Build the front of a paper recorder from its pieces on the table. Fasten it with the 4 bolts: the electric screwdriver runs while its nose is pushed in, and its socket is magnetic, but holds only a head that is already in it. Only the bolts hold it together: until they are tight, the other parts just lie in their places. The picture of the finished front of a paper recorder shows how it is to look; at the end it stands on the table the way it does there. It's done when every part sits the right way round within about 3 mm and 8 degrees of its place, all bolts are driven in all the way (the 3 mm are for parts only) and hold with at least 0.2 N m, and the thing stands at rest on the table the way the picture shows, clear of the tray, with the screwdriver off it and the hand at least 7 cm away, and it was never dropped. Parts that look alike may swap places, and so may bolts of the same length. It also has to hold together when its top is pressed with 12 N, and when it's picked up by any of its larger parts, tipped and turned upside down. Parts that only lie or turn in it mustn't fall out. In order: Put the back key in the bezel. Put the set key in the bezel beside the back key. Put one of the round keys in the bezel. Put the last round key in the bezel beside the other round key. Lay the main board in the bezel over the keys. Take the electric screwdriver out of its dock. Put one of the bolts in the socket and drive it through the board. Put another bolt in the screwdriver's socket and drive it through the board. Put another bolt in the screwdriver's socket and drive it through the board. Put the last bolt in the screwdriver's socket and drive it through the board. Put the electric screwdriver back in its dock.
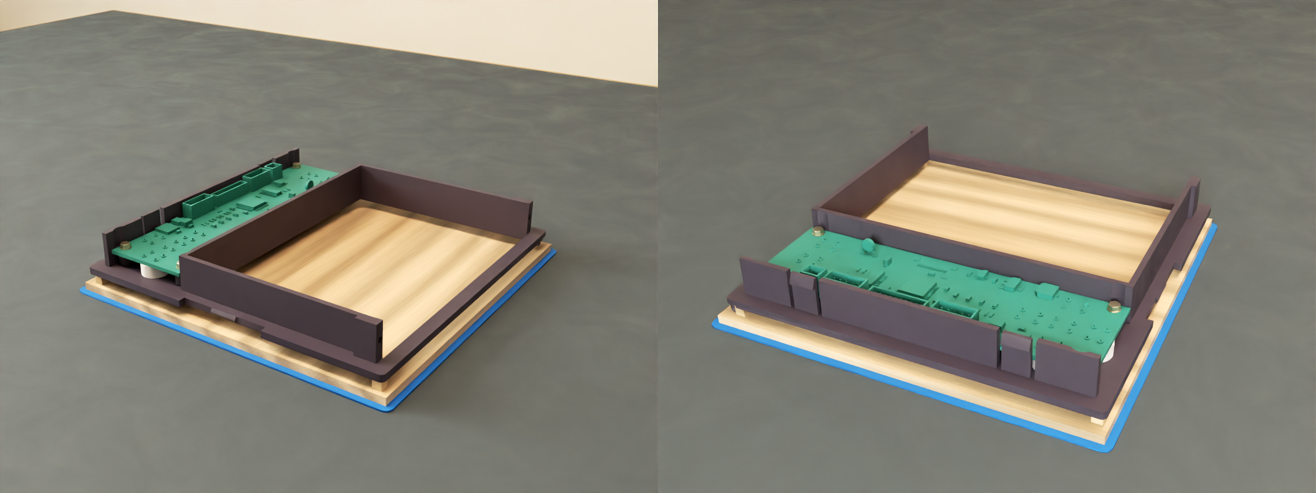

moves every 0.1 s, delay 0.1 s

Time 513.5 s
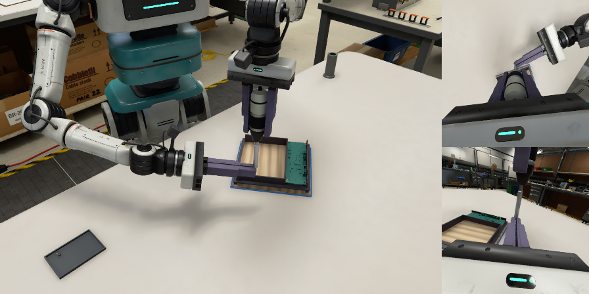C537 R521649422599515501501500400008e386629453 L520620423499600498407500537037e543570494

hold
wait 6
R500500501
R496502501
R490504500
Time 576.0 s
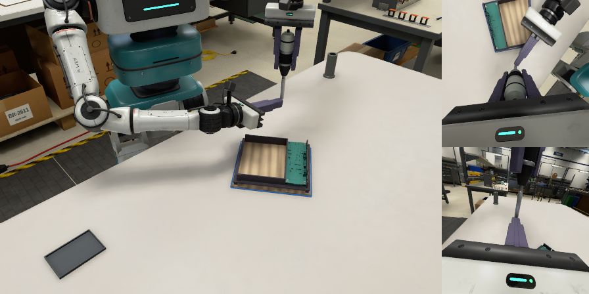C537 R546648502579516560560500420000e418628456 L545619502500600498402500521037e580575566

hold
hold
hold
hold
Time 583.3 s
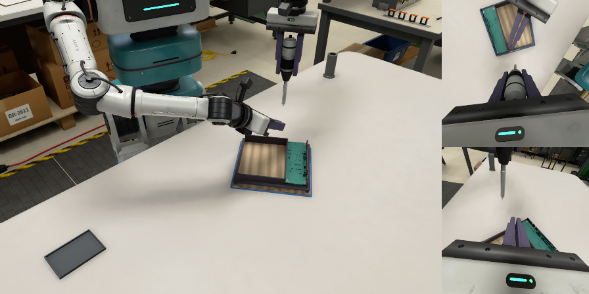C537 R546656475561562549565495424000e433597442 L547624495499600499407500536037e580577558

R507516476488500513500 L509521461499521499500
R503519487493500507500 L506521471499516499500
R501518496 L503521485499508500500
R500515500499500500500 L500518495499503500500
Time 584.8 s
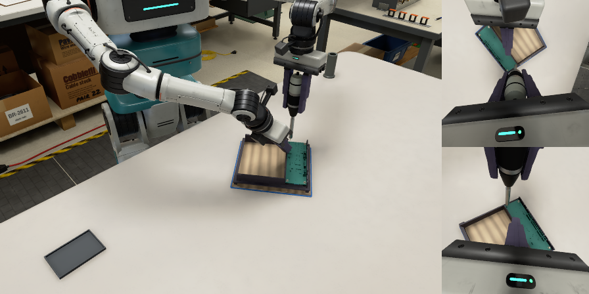C537 R548666466550578538567494426000e442595448 L551640480500600498420501560037e579584550

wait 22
L500500500
hold
L501501500
L501502500
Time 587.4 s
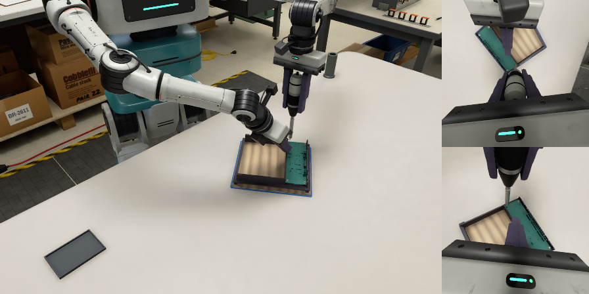C537 R548666466550578538567494426000e442595448 L551640480500600498420501560037e579584550

hold
hold
L501499499
hold
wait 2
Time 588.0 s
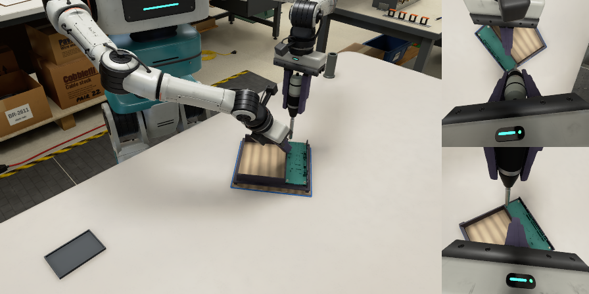C537 R548666466550578538567494426000e442595448 L551641480500600498420501560037e579584550

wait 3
L501501500
hold
L500502500
L500503499
L500503499
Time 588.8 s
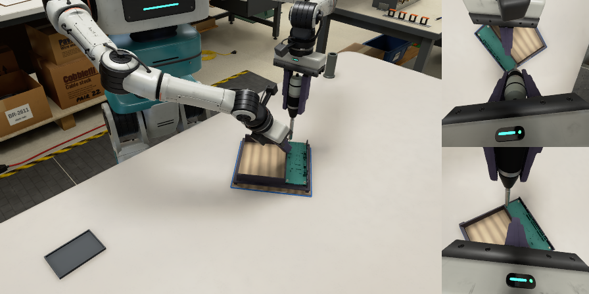C537 R548666466550578538567494426000e442595448 L551642481500600498420501560037e579584550

L501502500
L502501500
L503501500
hold
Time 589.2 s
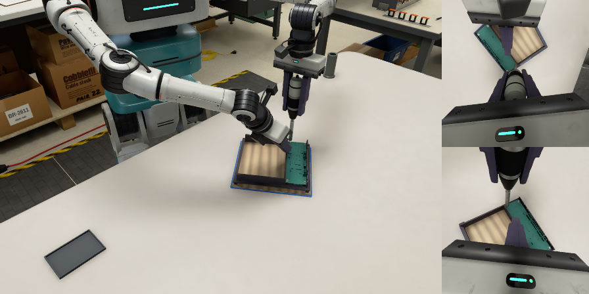C537 R548666466550578538567494426000e442595448 L551643480500600498420501560037e579585551

L502500499
L501501499
L499502499
hold
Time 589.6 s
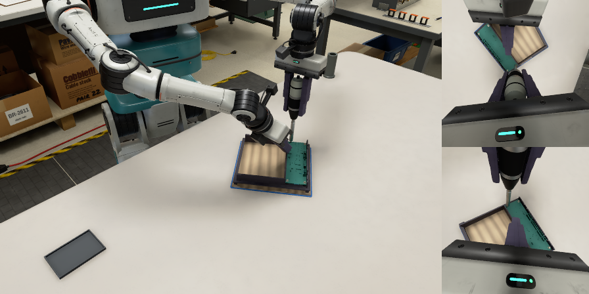C537 R548666466550578538567494426000e442595448 L551643480500600498420501560037e579585551

hold
hold
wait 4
L500501500
L499498500
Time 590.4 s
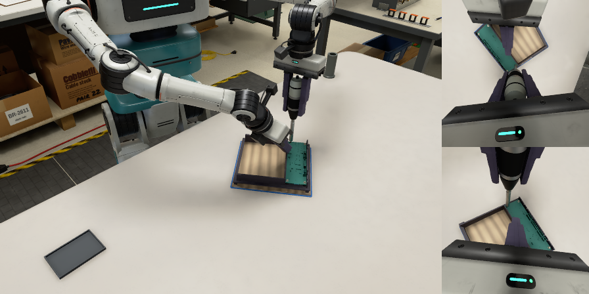C537 R548666466550578538567494426000e442595448 L551643480501600498420501560037e579585550

L498497500
L499498500
L500500500
L501501500
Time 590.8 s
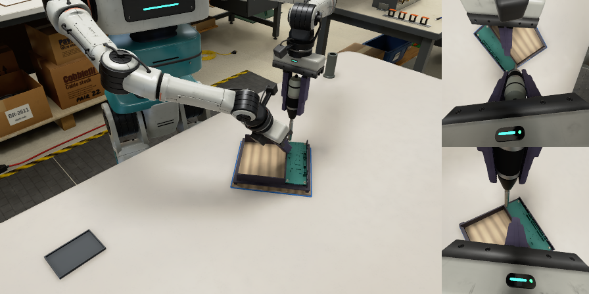C537 R548666466550578538567494426000e442595448 L550642481500600498420501560037e579585550

L503501499
L504501499
L503502499
L500501500
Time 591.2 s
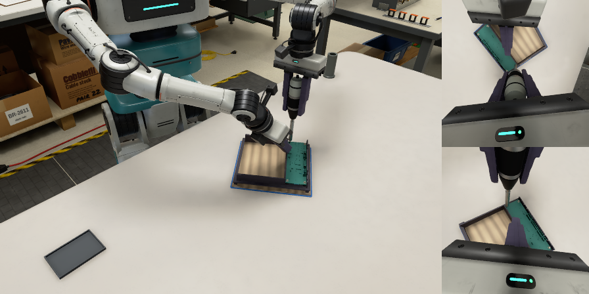C537 R548666466550578538567494426000e442595448 L551643480500600498420501560037e579585551

L499501500
hold
hold
hold
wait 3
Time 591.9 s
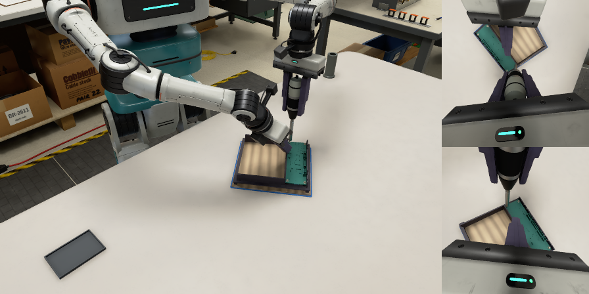C537 R548666466550578538567494426000e442595448 L551643481500600498420501560037e579585551

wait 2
L500500499
L500497499
hold
L500499499
L501501499
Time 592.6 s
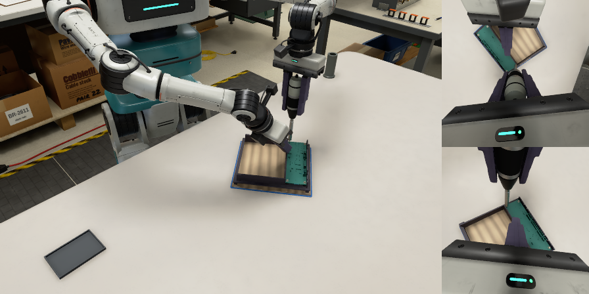C537 R548666466550578538567494426000e442595448 L550642480500600498420501560037e579585550

hold
L502501499
L503501499
hold
L500501500
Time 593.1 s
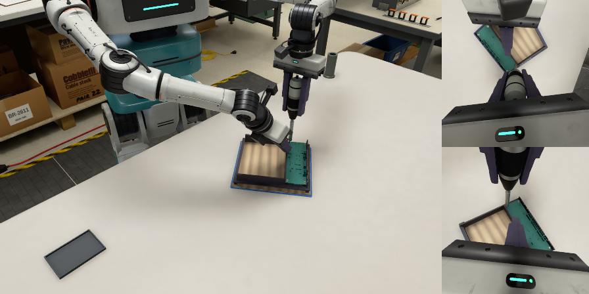C537 R548666466550578538567494426000e442595448 L551643480500600498420501560037e579585550

hold
hold
hold
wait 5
L500499500
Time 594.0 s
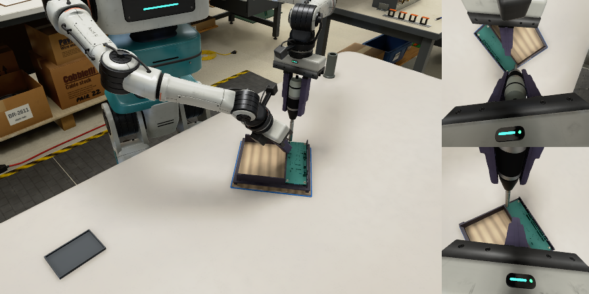C537 R548666466550578538567494426000e442595448 L551643480500600498420501560037e579585550

L500496500e501495499
L500497500
L501500500
hold
